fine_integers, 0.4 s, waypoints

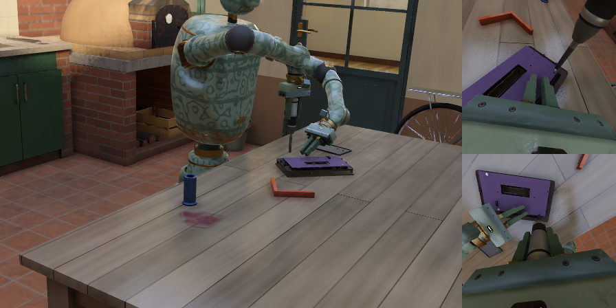R 431 -99 199, 0 0 -100, -42 -91 0, 31. L 479 -64 62, -23 -79 -57, -96 28 0, 12. Base. Camera 1324 -1947 692, -50 81 -30, 84 54 5
43096,-9868,19869,30695,-6691,61,3116,47897,-6394,6195,13671,-18178,7173,1163,0,0,0

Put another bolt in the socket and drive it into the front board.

42991,-9785,19078,30687,-6662,127,2126,47885,-6359,6254,13751,-18135,7230,1163,-4,68,5
